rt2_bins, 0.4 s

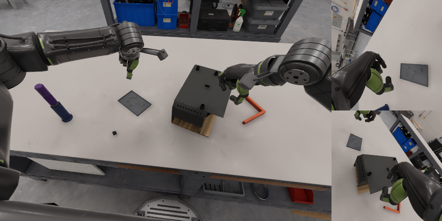R 451 -152 241, 3 1 -100, 87 49 3, 15, tips 17 26 106, 18 67 108, 6 44 74, -10 40 66, -21 39 59. L 577 204 194, -9 31 -95, -99 -9 6, 15, tips 17 -25 107, 18 -68 108, 6 -43 74, -10 -40 66, -22 -40 59. Base. Head 6 53. Camera 98 7 605, 60 6 -80, 11 -99 0

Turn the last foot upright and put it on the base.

0 128 128 128 128 128 128 215 128 128 128 128 128 128 128 128 128 128 128 128 128 128 128 84 178 125 168 135 164 214 128 128 128 128 128 128 128 128 128 128 128 128 128 128 128 128 128 128 128 128
